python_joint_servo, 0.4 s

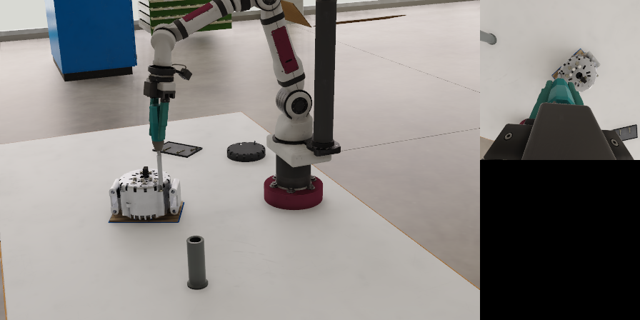R joints 3 10 105 -14 67 -42, 385 -7 1012, 16 6 -99, 32 -95 0, 31. Camera 748 1583 1561, -32 -87 -36, -93 36 -2
arm.servo_j([0.058, 0.173, 1.826, -0.243, 1.162, -0.739])
arm.gripper.move(0.031)

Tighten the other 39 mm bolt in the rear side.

arm.servo_j([0.163, 0.240, 1.574, -0.314, 1.405, -0.935])
arm.gripper.move(0.000)
